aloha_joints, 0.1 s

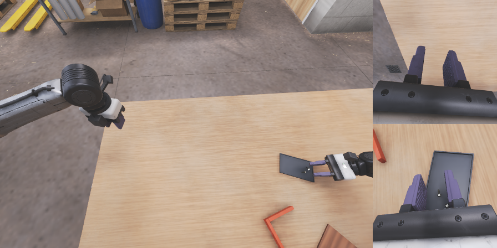R joints 62 77 -106 67 159 -80 47, 363 -537 73, -3 85 -53, 100 3 0, 32. L joints 85 55 -81 119 90 -96 -124, 451 251 279, 0 1 -100, -12 -99 -1, 32. Torso joints 337. Base. Head 2 62. Camera 224 2 707, 47 2 -88, 3 -100 0
[1.483, 0.968, -1.409, 2.076, 1.565, -1.676, -2.158, 0.34, 1.087, 1.351, -1.847, 1.174, 2.772, -1.393, 0.819, 0.34, 0.337, 0.000, 0.000, 0.000, 0.035, 1.083]

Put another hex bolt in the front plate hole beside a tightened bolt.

[1.482, 0.967, -1.409, 2.076, 1.565, -1.676, -2.159, 0.34, 1.061, 1.329, -1.848, 1.132, 2.785, -1.402, 0.787, 0.34, 0.337, 0.000, 0.000, 0.000, 0.032, 1.082]
